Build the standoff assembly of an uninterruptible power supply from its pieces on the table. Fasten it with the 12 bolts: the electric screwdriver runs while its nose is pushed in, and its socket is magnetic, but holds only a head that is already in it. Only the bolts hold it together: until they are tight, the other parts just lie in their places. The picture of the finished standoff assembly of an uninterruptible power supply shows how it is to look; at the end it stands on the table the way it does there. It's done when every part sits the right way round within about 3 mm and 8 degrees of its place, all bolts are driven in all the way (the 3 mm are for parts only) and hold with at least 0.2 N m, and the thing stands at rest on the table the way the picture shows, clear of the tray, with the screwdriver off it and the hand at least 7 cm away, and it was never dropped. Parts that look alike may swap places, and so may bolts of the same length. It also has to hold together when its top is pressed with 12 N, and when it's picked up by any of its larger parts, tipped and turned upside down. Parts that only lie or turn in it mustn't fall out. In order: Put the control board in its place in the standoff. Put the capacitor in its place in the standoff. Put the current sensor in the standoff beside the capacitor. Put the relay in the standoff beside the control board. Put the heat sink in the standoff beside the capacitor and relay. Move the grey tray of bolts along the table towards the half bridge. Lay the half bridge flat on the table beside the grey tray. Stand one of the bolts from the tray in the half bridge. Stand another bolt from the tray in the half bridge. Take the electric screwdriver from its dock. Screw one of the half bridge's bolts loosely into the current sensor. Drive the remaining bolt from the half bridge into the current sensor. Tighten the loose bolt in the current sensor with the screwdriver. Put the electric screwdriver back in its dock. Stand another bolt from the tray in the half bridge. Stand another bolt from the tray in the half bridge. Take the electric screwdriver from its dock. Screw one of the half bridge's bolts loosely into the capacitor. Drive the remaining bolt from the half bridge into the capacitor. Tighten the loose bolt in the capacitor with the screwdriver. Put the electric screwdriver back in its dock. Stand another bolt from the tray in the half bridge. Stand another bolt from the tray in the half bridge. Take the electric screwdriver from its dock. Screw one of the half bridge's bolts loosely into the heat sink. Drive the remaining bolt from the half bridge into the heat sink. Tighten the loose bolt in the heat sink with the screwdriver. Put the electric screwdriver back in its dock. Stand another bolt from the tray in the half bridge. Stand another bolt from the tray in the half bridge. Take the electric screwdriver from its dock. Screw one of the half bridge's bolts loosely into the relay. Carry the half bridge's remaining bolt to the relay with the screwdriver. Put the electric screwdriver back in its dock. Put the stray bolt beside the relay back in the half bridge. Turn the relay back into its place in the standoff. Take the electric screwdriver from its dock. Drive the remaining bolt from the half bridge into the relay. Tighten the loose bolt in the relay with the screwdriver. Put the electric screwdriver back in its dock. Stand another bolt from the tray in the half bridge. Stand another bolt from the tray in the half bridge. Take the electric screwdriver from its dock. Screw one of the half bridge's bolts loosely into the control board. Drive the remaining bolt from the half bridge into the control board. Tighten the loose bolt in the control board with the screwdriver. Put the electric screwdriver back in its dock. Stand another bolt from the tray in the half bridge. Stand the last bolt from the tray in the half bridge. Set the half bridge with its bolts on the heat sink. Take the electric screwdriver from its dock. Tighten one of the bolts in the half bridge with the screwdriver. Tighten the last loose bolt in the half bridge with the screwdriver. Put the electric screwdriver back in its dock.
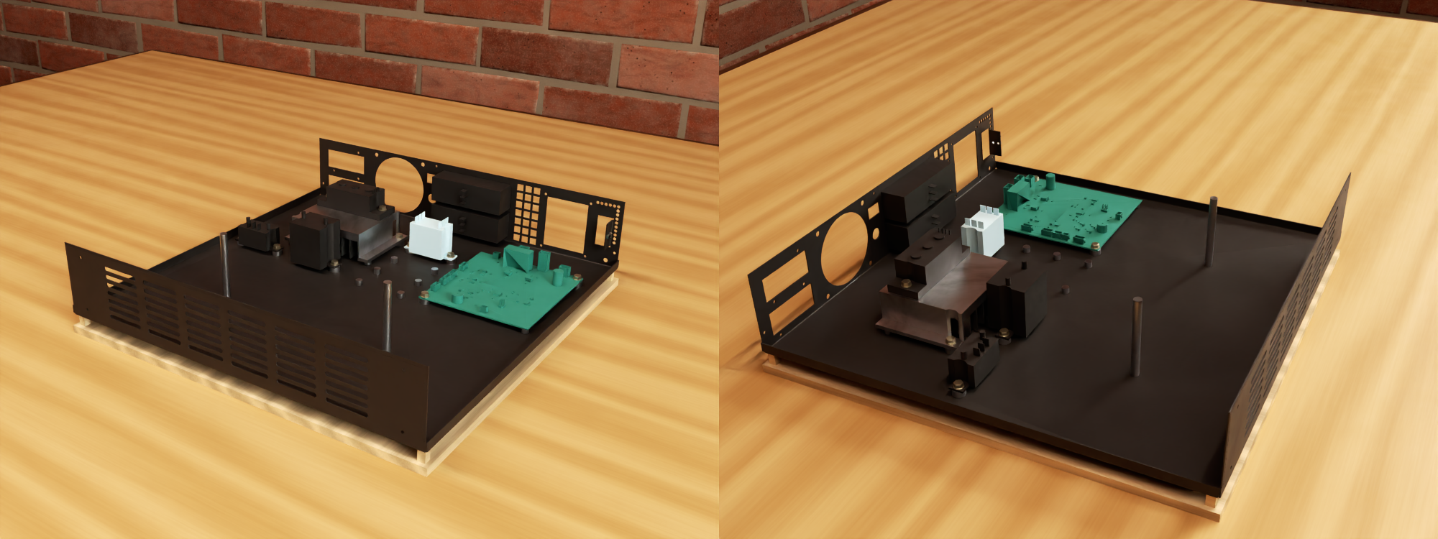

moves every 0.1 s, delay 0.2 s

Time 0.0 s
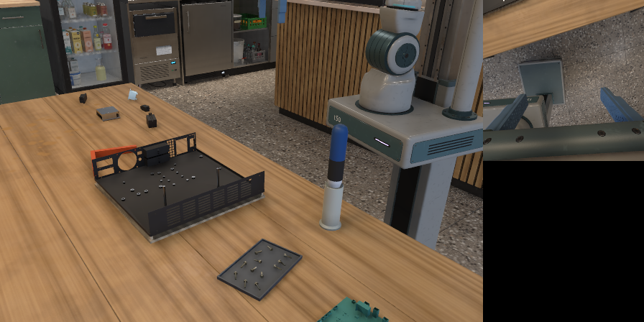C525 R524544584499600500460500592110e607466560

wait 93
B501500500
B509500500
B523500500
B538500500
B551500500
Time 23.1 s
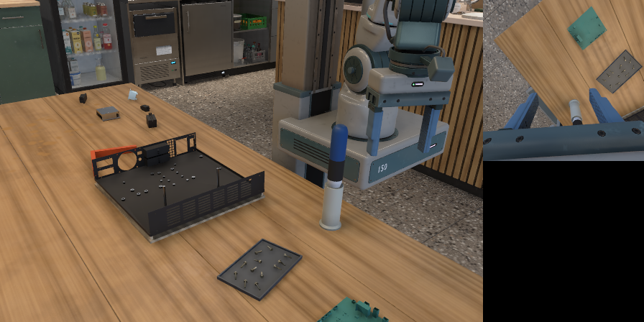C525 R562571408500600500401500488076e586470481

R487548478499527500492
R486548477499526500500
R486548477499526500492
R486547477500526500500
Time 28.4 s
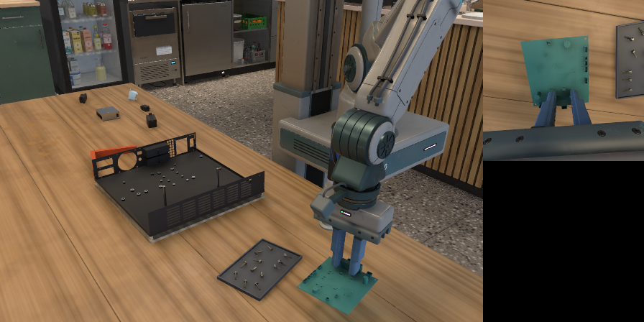C525 R542616396499600499424500565021e586495440

R475475541501487500500
R474481542500487500500
R473489544500486500500
R472495547500486500500
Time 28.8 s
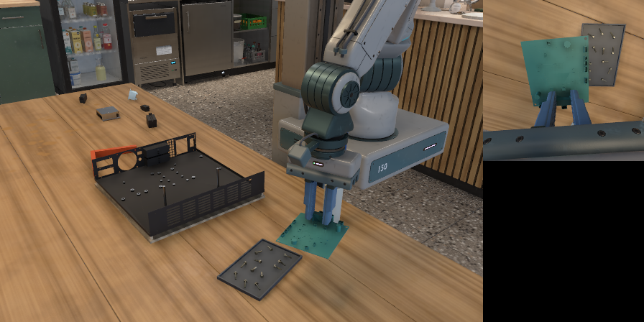C525 R532603412499600499414500551021e580483453

R470499548500485500500
R470499548501485500500
R469499548501485500500
R469498549500485501500e482496517
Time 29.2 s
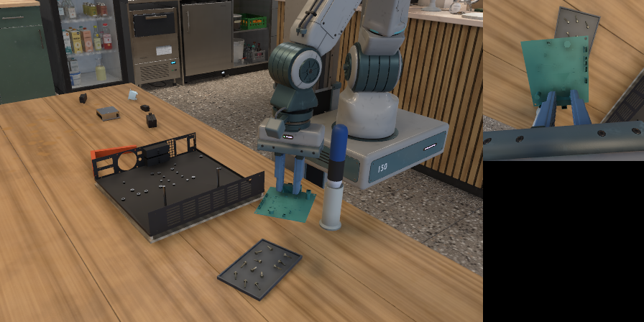C525 R521600431500600498405500532021e571477464

R469499549500485501500
R471500549500485500500
R472500549500485500500
R472499550500485500500
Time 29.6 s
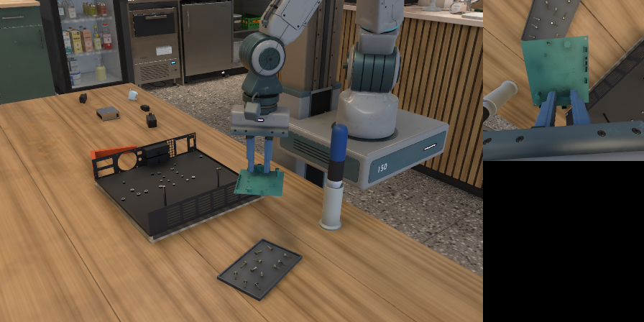C525 R508600450499600499401499511021e563475471

R472499550500485501500
R471500548500485500500
R470501548501485500500
R469504547501485500500
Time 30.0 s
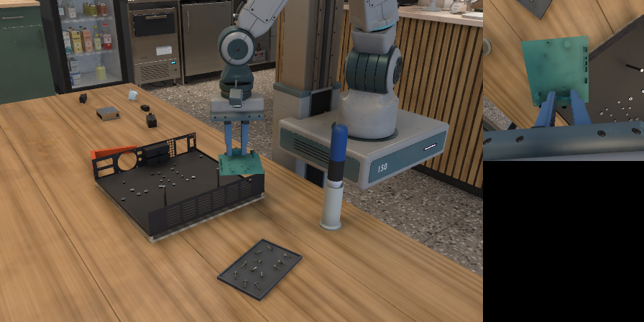C525 R496600471500600498401500490021e554474478

R471509546500485501500
R472516544500486501500
R474521542500487500500
R475525541500487500500
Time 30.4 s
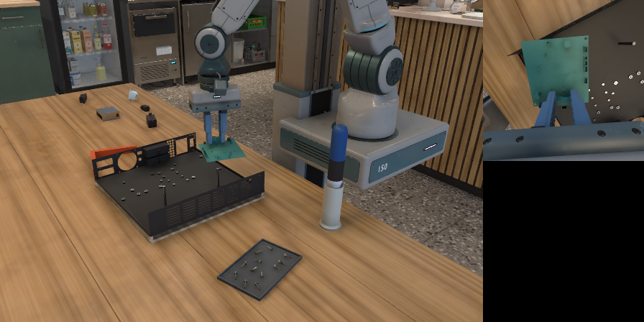C525 R484602490500600499405500469021e542477484

R475528541500487500500
R475529541500487501500
R478528536500488501500
R483527529500491501500
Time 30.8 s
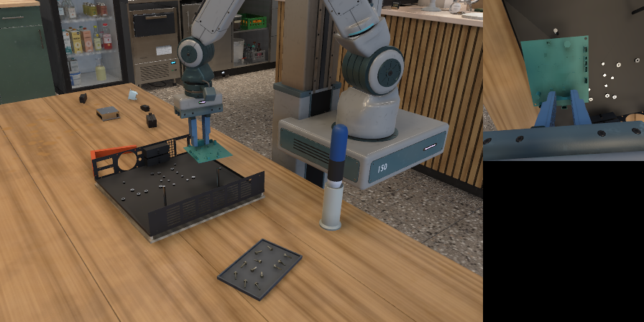C525 R475610505500600499411500454021e526484491

R490524519500494500500
R495518508
R499511502e494506508
hold
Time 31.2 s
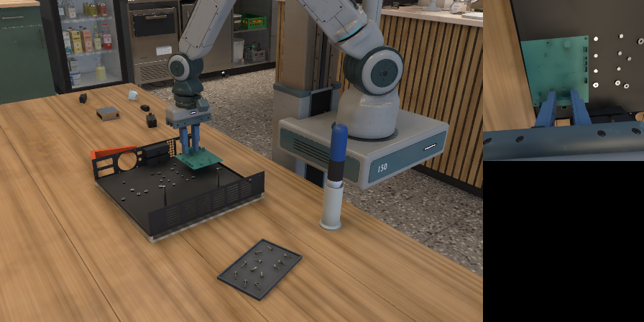C525 R467621518500600499419500441021e514493499

hold
hold
hold
hold
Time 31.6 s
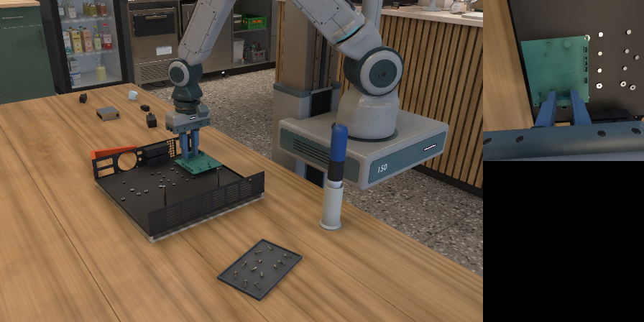C525 R466625520500600499420500440021e513494501

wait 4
R500501500
R499502499
R499503499
R498504499
R499505499499500500500
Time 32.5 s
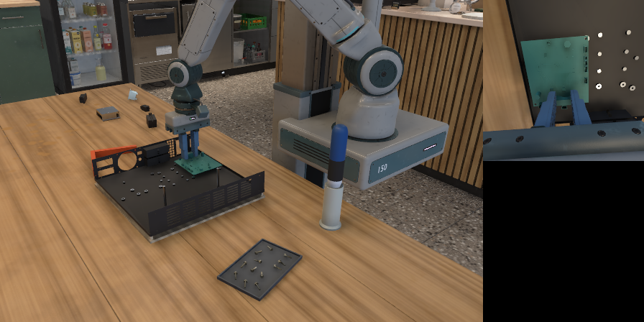C525 R466626519500600499420500440021e512495501

R499504499
R500502500
hold
R501501500
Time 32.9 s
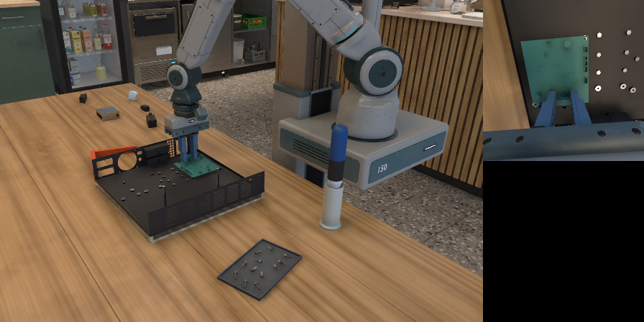C525 R465628519500600498420499440021e511496502

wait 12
R500500500
R500500500500500500515
R500500500500500500506
hold
hold
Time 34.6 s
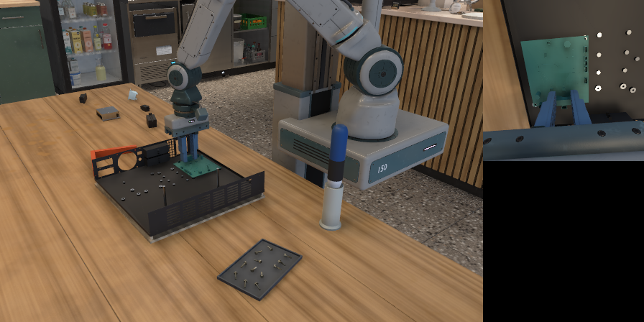C525 R465628519500600498420499440021e511496502

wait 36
R500499500
R500494500
R500487500
R500476500
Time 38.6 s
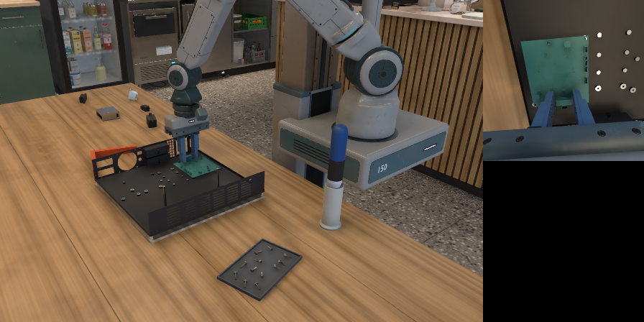C525 R465628519500600498420499440027e511496502

R500467500
R500464499
R501468500
R500481500
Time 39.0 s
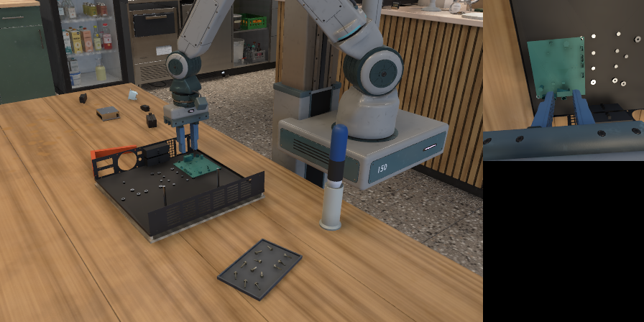C525 R465619519500600498420499440027e517491501

hold
hold
hold
hold
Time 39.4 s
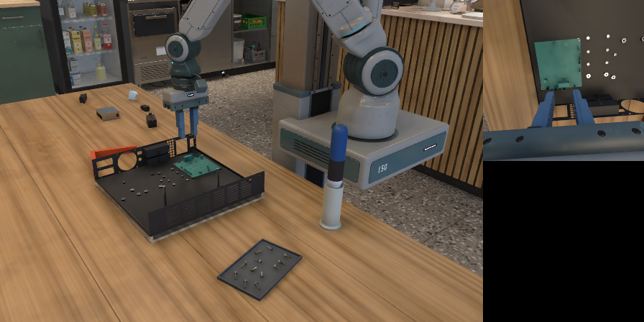C525 R465610519500600498420499440027e522486500

B496500500
B484500499
R500500501 B469500498
R499500503 B454500497
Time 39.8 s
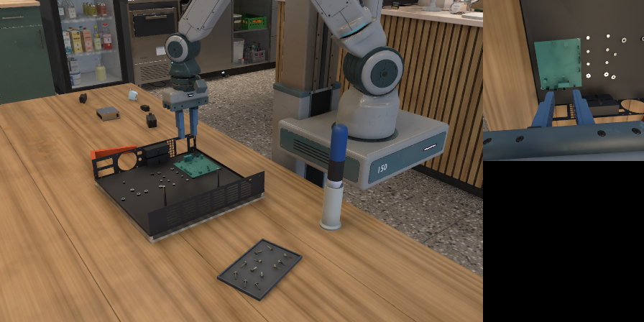C525 R465610519500600498420499440027e521486501

R499500503 B444500497
R500500502500501500500 B439500496
B439500496
R500500500 B443500496
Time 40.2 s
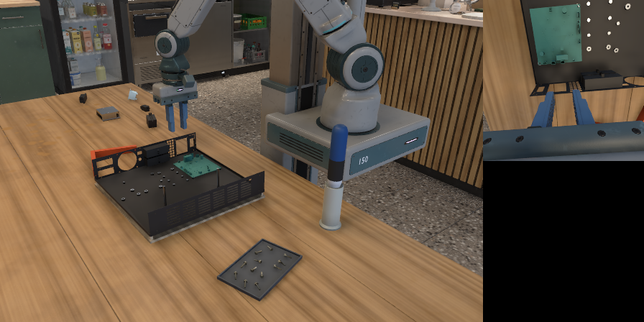C525 R455610533500600499420499440027e512486514

B451500497
B464500497
B480500498
R502499497
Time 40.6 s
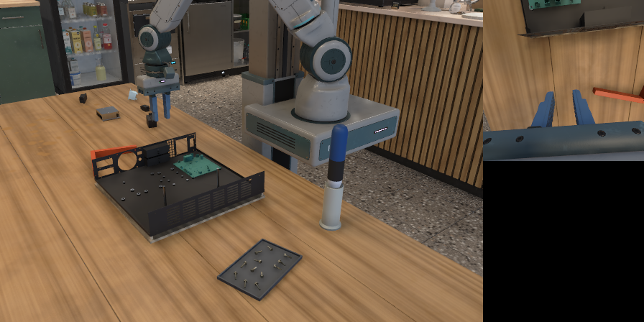C525 R441610554500600498419499442027e498486533

R501500496500499500500
hold
R500500499
hold
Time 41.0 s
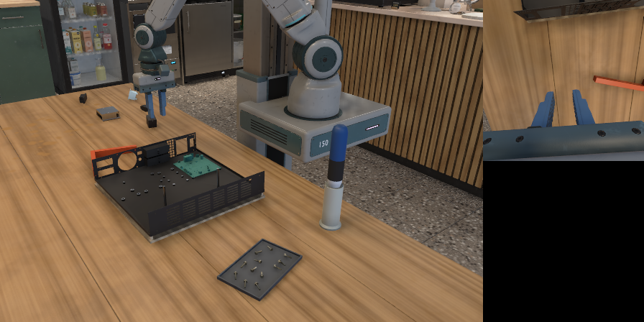C525 R439610557500600498419499442027e494486538

hold
hold
R500500501
R500500501
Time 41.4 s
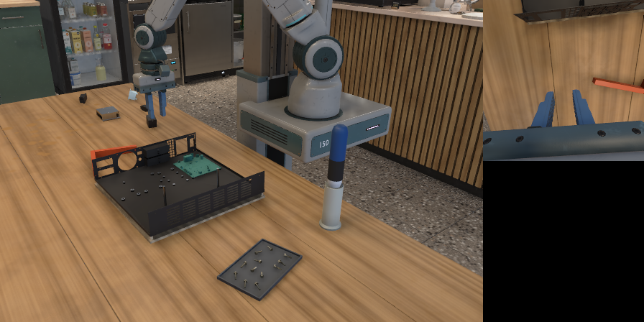C525 R439610557500600498419499442027e495486537

hold
R500500500
R500500500500500500503
R499500503500503500500
R497501507501508501510
R495502515502515501500
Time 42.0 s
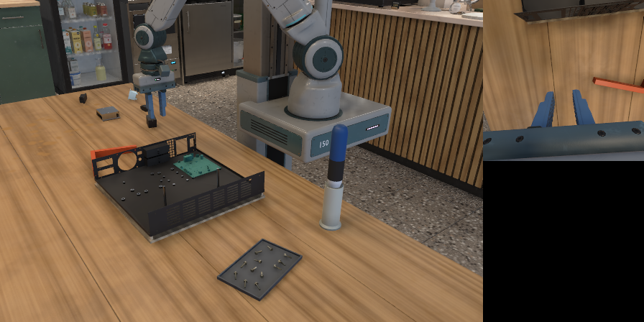C525 R439610557500600498419499442030e495486537

R492502520502521501512
R490503525503526501500
R489503527503529501511
R490504528504530501500
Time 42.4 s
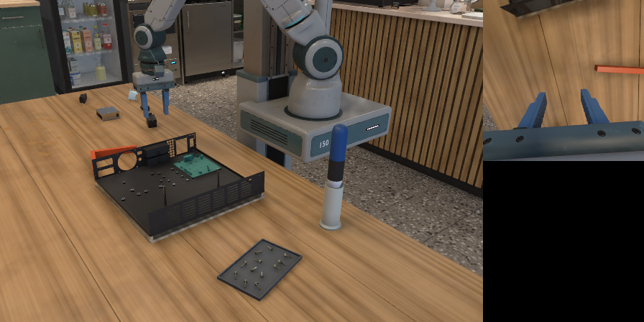C525 R437611562499600500409499458052e493488537

R489503528504529501511
R489503528504529500500
R490503527504529499511
R491503527504529499500
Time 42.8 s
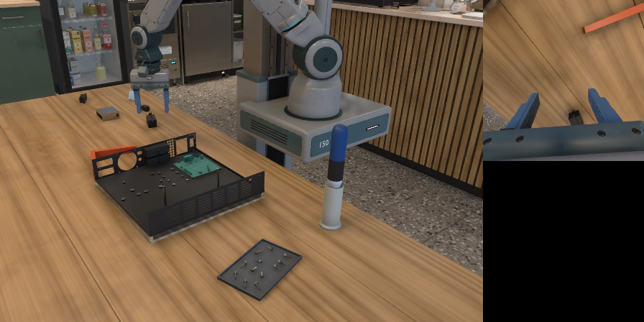C525 R432612574499600505400499498074e487493536

R492504527503529499511
R492504528503530499500
R492504529503530498510e480526500
R492503527503529498500
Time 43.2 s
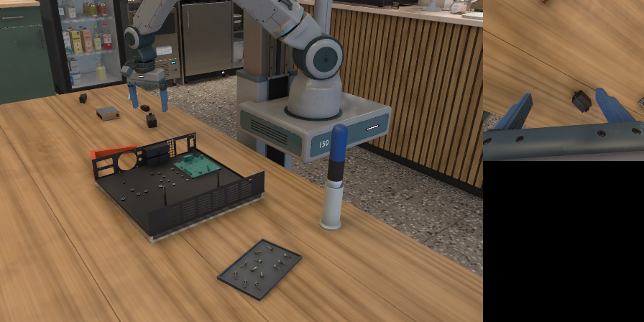C525 R428613585503599510408499539096e480501535

R493503525503527498504
R494502521502521498500
R496502514502515499500
R498501507501508499500
